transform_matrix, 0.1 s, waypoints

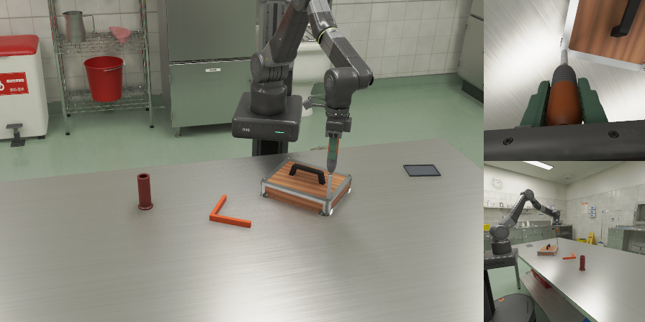R 618 250 223, 0 0 -100, -100 10 0, 30. Base. Camera 2184 189 1005, -88 -12 -47, -14 99 1
matrix: -0.097 -0.995 0.003 0.618 -0.995 0.097 0.000 0.250 -0.001 -0.003 -1.000 0.223; gripper: 0.030
base: 0.000 0.000 0.000

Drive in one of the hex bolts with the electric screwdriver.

matrix: -0.097 -0.995 0.003 0.613 -0.995 0.097 0.000 0.252 -0.001 -0.003 -1.000 0.235; gripper: 0.000
base: 0.000 0.001 0.000
